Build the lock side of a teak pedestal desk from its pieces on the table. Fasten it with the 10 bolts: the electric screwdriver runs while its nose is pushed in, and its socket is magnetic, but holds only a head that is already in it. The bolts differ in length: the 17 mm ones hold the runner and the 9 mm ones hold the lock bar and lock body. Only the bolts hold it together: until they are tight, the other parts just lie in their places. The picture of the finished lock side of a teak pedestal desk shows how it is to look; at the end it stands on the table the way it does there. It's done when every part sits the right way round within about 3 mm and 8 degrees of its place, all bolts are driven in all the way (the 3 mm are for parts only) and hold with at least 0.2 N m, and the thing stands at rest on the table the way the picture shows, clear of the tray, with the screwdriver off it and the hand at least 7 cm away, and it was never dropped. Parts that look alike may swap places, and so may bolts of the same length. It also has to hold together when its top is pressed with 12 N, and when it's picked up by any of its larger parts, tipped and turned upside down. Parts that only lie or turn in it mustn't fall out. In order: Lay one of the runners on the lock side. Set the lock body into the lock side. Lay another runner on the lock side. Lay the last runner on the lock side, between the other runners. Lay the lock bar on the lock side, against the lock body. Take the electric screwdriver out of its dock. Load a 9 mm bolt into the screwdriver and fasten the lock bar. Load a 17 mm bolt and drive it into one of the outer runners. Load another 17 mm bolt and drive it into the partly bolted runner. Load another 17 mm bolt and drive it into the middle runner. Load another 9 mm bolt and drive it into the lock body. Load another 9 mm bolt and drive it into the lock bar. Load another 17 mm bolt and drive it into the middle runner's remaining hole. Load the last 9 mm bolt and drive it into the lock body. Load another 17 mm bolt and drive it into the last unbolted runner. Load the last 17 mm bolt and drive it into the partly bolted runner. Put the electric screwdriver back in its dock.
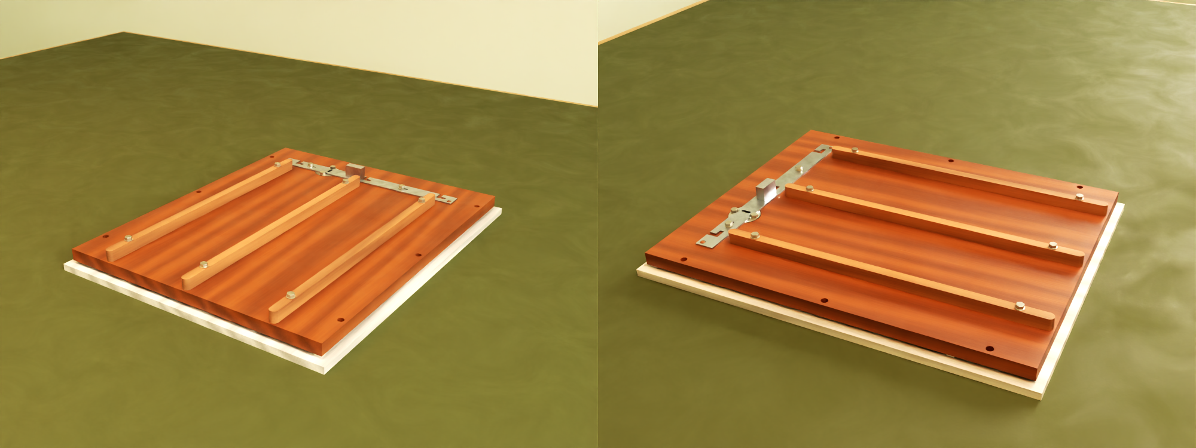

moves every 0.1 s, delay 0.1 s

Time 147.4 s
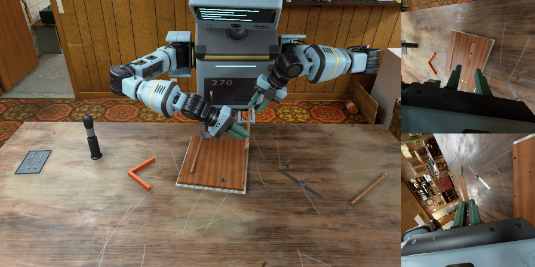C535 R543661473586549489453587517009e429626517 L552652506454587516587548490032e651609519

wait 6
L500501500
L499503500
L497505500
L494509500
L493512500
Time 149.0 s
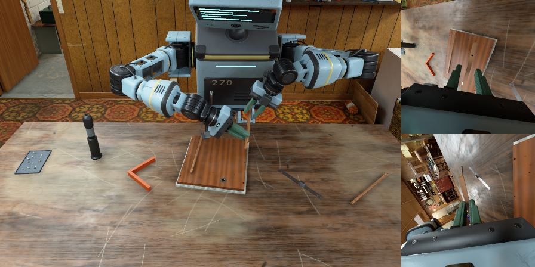C535 R543661473586549489453587517009e429626517 L548659506454587516587548490032e649612517

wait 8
L500500500500500500468
hold
hold
hold
hold
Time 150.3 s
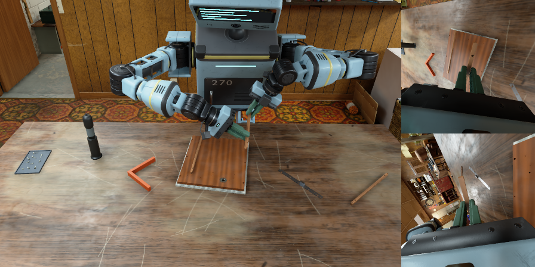C535 R543661473586549489453587517009e429626517 L548659506454587516587548490007e649612517

hold
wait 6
R500500500500500500515
R500500500500500500514
hold
hold
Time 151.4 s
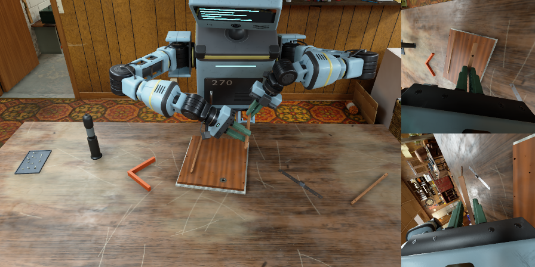C535 R543661473586549489453587517023e429626517 L548659506454587516587548490007e649612517

R499499500
R495497501
R489494502
R484492503 L500500500
R481491502
R483491502
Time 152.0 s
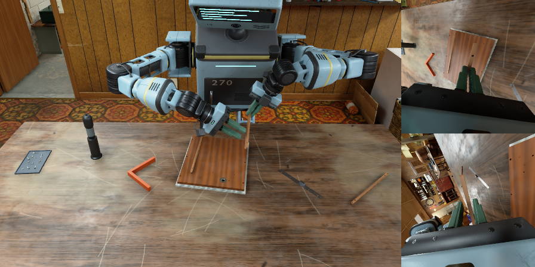C535 R535657474586549488453587517023e423626521 L548659506454587516587548490007e649612517

R487493502
R493496502
hold
hold
hold
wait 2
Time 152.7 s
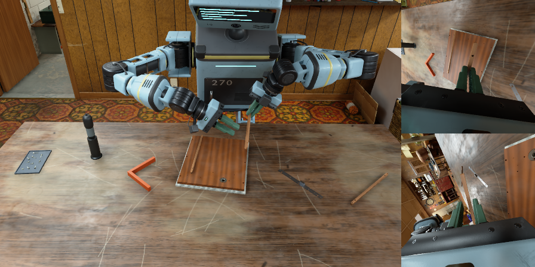C535 R533656475586549489453587516023e421625523 L548659506454587516587548490007e649612517

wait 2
L500502500
L499506502499501498500
L498512503499501495500
L496519505497500492500
L494527507496500489500
L493536509495500486500
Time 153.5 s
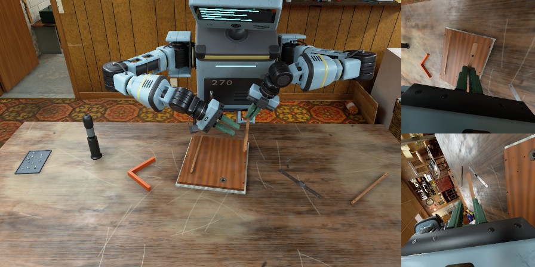C535 R533656475586549489453587517023e421625523 L547665508462591513591540488007e642611513

L492541510494500484500
L492542511493500483500e455494482
L492541511494500484500
L494539508495500486500
L497535507496500489500
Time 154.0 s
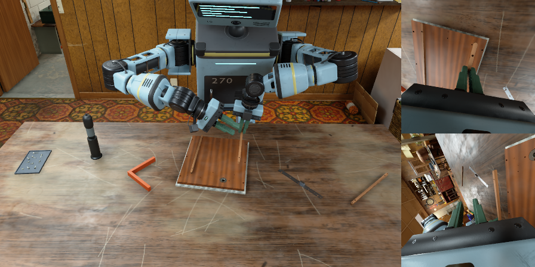C535 R533655475587549489453587516023e421624523 L543688513491600503598510485007e619612504

L497525504497500493500e475505495
Re499504499 L498518503498500497500
L498512501e492505498
Re499505499 L500508502
L499500499
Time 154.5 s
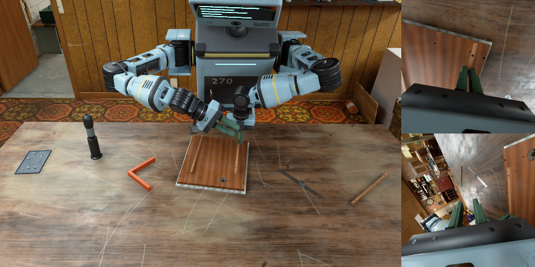C535 R533656475586549489453587517023e421626523 L542699515500600499599500485007e612615502

hold
hold
hold
hold
hold
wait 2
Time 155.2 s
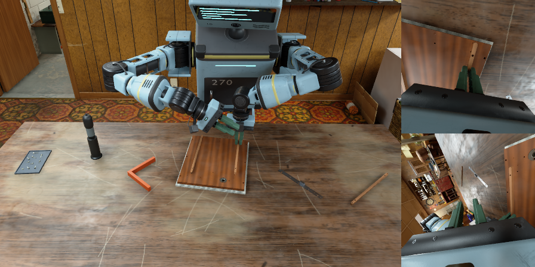C535 R533656475586549489453587516023e421625523 L542699515500600499599500485007e612615502

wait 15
L500502500500500499500
L499504500
L498507500
L498510500500501500500
L499509501
L500505501
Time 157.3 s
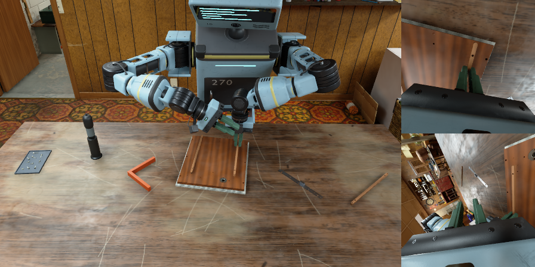C535 R533656475586549489453587517023e421625523 L541703515501600499599499484007e610617502

L500502500
hold
hold
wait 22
L500501500
L500502500
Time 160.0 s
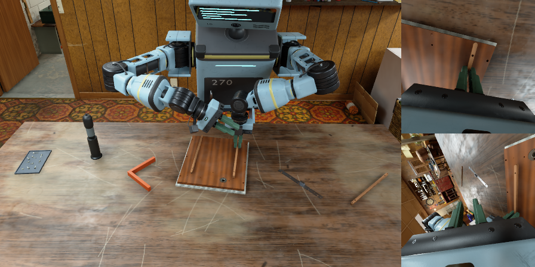C535 R533656475586549489453587516023e421625523 L541704515501600499599499484007e610618502

L500503500
L500503500
L500503500
L500504501
hold
hold
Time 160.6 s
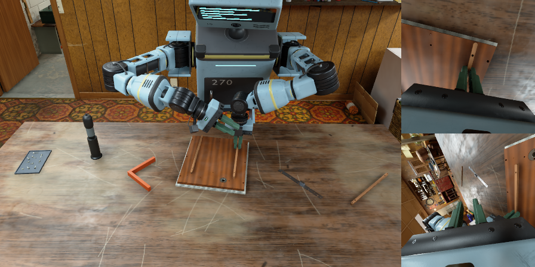C535 R533656475586549489453587516023e421625523 L541705515501600499599499484007e609618502

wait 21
L500503501500500500514
L500503501500500500512
hold
hold
hold
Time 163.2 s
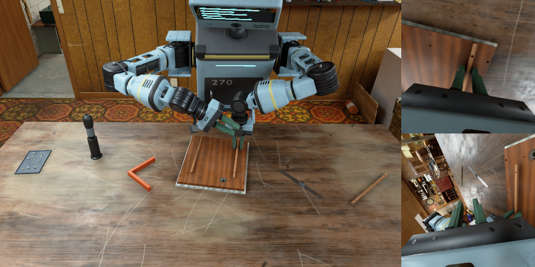C535 R533656475586549489453587516023e421625523 L541705515501600499599499484018e609618502

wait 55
L499500500
L499495500
L500489499
L502484498500499500500
L507481496500495500500
L515479492500490500500
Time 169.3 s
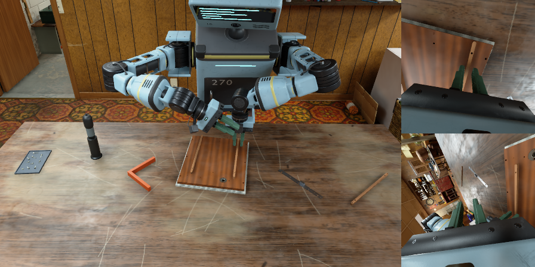C535 R533656475587549489453587516023e421625523 L542699514501600499599499487019e612615502

L524483485501484500504
L533489478500479500500
L537494474500476500500e538493511
L537496474500475500500
L538496474500474500500
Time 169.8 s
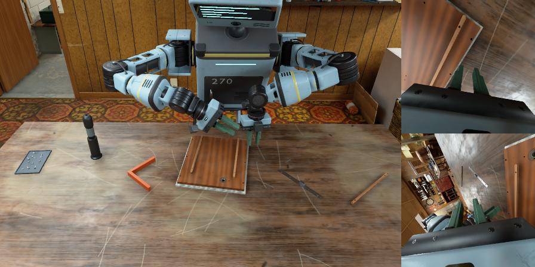C535 R533655475587549489453587516023e421624523 L561693502500600499595500531023e631610508

L542497474500472500500
L545494472500471500500
L545495473500471500504
L543495473500472500500e526498518
L540495474500474499500
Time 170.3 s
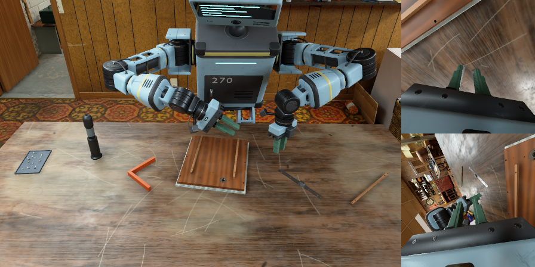C535 R533656475586549489453587516023e421625523 L583690488500600500569500572027e650610518

L539495475500474499500
L540494473500473500500
L542496471500472500500
L542496470500472500500e510500509
L541496472500472500505
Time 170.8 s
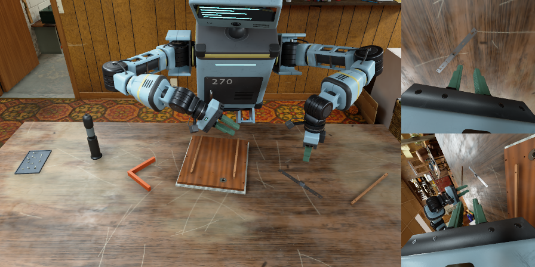C535 R533656475586549489453587517023e421625523 L606688473500600501523499597027e658611525

L539496474499474499500
L539497476500474499500
L542497474500473500500
L543497472499472500500
L543497471500471499500
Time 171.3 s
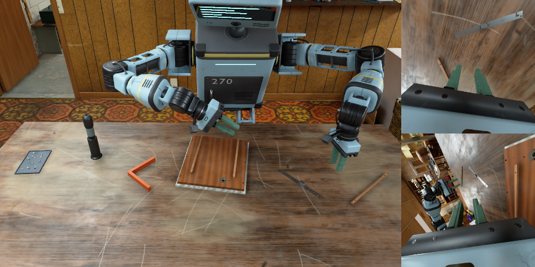C535 R533656475586549489453587517023e421625523 L628686459500600501472499596032e661613527

L538498474500474499500
L530498478499479500500e492501492
L522498483499485500500
R500500500 L516499489500490499500
L509500494500494499500
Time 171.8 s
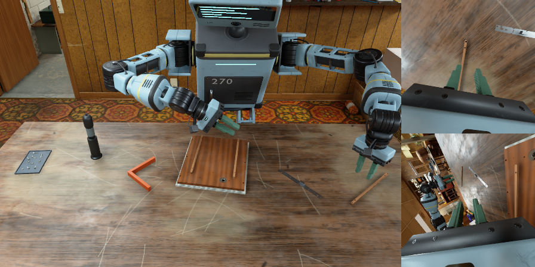C535 R533656475586549489453587516023e421625523 L644685448500600501439499579032e657615522

hold
L501499499
hold
L500500500
hold
hold
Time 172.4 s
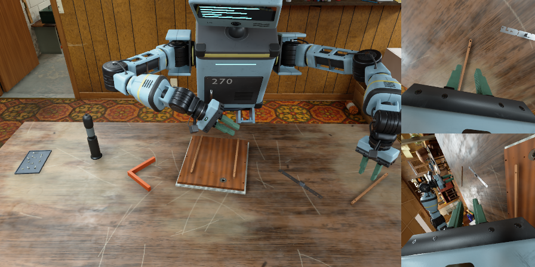C535 R533656475586549489453587517023e421625523 L645685448501600501438500579032e656615522

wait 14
L500503500
L501508499
L501515498
L501522498
L502530499
L503534499
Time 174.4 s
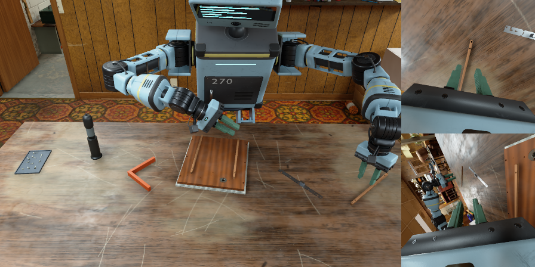C535 R533656475586549489453587517023e421625523 L645693447501600501438500579032e655620521

L502531499500501500500
L501524499
L501518500
L500515500
L500511500
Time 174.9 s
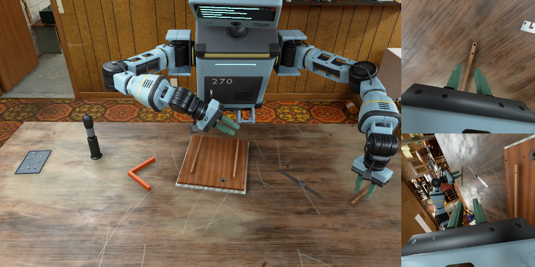C535 R533656475586549489453587516023e421625523 L646706447500600501439500579032e653627519

L500507500
L500503500
hold
hold
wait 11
L500500500500500500469
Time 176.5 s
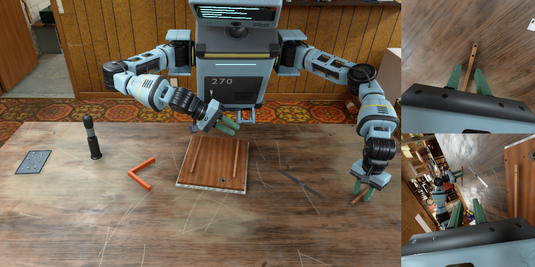C535 R533656475586549489453587517023e421625523 L646709447501600501439500579032e653628519

hold
hold
hold
hold
hold
hold
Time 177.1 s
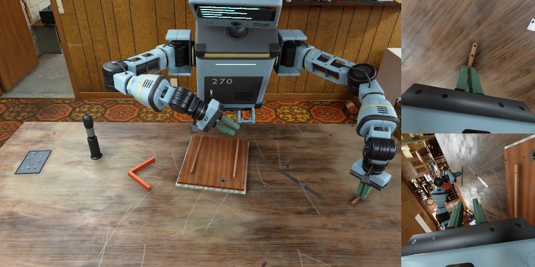C535 R533656475586549489453587517023e421625523 L646709447501600501439500579007e653628519

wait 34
R501500500501500499500 L500499500
R502501501505501498500 L501496500
R505501503510503497505 L501490500
R509502505517505495500 L500482500500500501500
R512504507523506494500 L498475501500500502500
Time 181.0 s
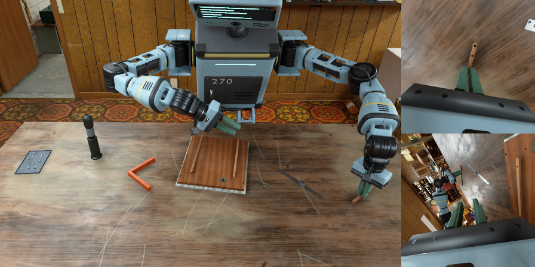C535 R535656476588546492458585532028e422626522 L646705447500600501439500579007e654626519

R515504508530507493500 L496471502500501504500
R517504509535507492500 L493466503499503506500e510483509
R519504510536507493500e512511492 L489463506498505510500
R518504509535506494504 L485461508498506514500e515488516
R519501508530505495500 L482457506496508518500
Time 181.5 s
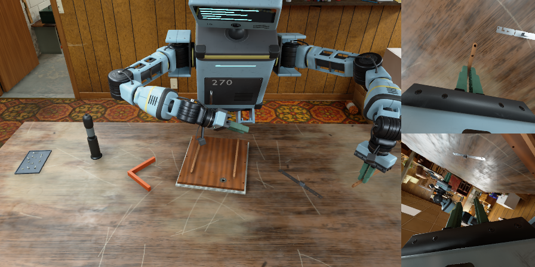C535 R545657480594535506475553581032e428632518 L641685449485599497445494583007e660617525

R518509507526503497500 L482464510497508518500
R518503504517502497500 L482458508495508519500
R516505504510501499500 L481461509495508519500
R512504503505501500500 L480460509494508519500
R507502501 L480458510494507518500e510496513
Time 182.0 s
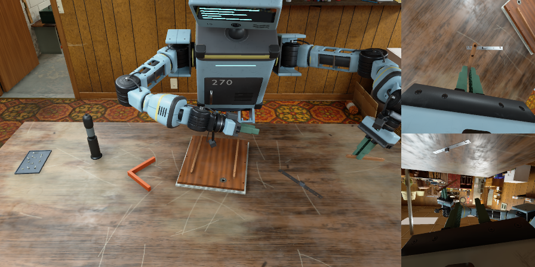C535 R553661483595529512480527594032e434636514 L631664454451587494462486591007e668616534

R503502501 L481458511493507518500
L481460510493507518500
L482467511494506517500
R500499499 L481469512493505517500
L477475515492505518500
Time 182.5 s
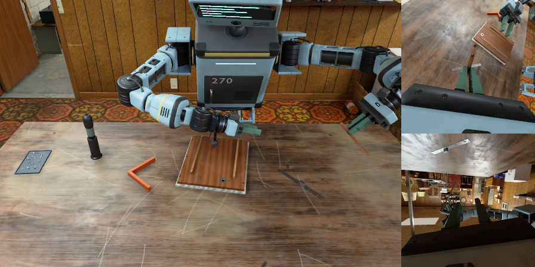C535 R554661483595528512480527594032e435636514 L619642461423563490479489597007e673617541

L472481518491505518500
L467488522491504518500
L464492524490504518500
L463495525490504518500
L463496526490503518500e508510517
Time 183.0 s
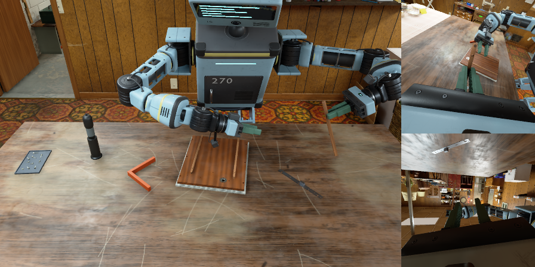C535 R554661483595529512480527594032e435635514 L602636472407535488488501599007e678624551

L463496525490502519500
L464496524490502518500
L464496524490501518500
L466495525490500518500
L468496524490500517500
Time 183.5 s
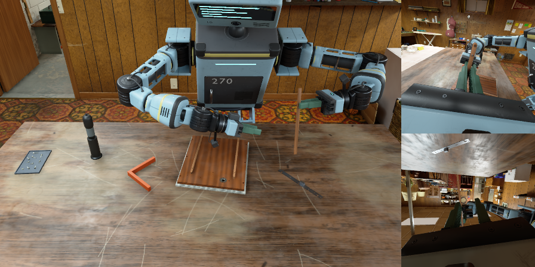C535 R554661483595529512480527594032e435636514 L582634485401500487487516598007e680630556

L471496522490500515500
L474496520491499514500e497514495
L478497517493499512500
L485497511495499508500
L491498507497500505500
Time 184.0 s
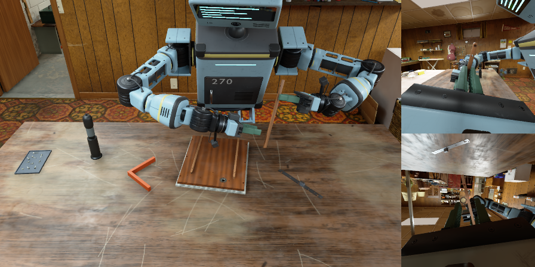C535 R554661483595529512480527594032e435636514 L569632495404475487480526594007e679638554

hold
hold
hold
L500500500
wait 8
R503501501
R506502503
